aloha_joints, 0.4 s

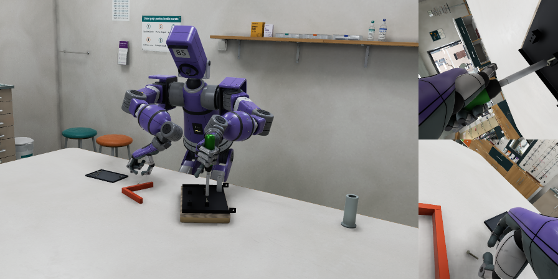R joints 125 1 -107 68 69 -107 139, 590 -38 791, 3 -10 -99, 31 -95 11, 4, tips 18 33 106, 18 61 108, 7 44 74, -10 40 66. L joints 111 43 -72 72 19 -45 -20, 792 350 938, 60 73 -32, -75 65 9, 0, tips 65 -95 79, 21 -31 72, 5 -28 60, -10 -25 55. Torso joints 294. Base. Camera 2004 725 1324, -92 -31 -23, -33 94 4
[1.931, 0.744, -1.256, 1.253, 0.339, -0.778, -0.342, 0.00, 0.065, -0.095, 0.079, 0.021, -0.031, 0.072, 0.005, -0.028, 0.060, -0.010, -0.025, 0.055, 2.175, 0.011, -1.876, 1.190, 1.196, -1.863, 2.421, 0.04, 0.018, 0.033, 0.106, 0.018, 0.061, 0.108, 0.007, 0.044, 0.074, -0.010, 0.040, 0.066, 0.294, 0.000, 0.000, 0.000]

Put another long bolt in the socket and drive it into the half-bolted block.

[1.916, 0.740, -1.254, 1.246, 0.326, -0.769, -0.332, 0.00, 0.065, -0.095, 0.080, 0.022, -0.031, 0.066, 0.005, -0.032, 0.059, -0.011, -0.029, 0.051, 2.175, 0.012, -1.876, 1.192, 1.196, -1.863, 2.423, 0.04, 0.018, 0.033, 0.106, 0.018, 0.060, 0.108, 0.007, 0.044, 0.074, -0.010, 0.040, 0.066, 0.294, 0.000, 0.000, 0.000]
